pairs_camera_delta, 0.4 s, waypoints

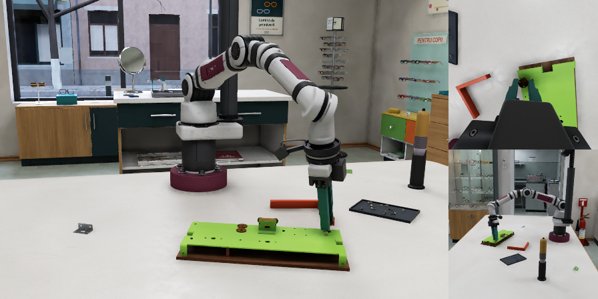R 210 144 941, 14 92 37, -41 40 -82, 20. Camera 385, 1 -98 -20

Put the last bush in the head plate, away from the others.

position x=+0 y=+4 z=+1 rotation rx=+0.0 ry=+0.0 rz=+0.0 grip=-20
